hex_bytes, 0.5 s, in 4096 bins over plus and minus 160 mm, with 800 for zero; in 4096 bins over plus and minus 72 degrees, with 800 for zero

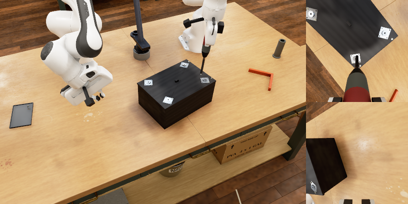R -217 793 817, 53 85 5, -82 53 -22, 11. L 228 643 1004, -5 100 0, 10 1 99, 36. Camera 998, 0 71 70, 100 0 0

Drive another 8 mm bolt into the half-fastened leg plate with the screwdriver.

835A2577879D835A38DD27DB82F8808057EC7F4FF0
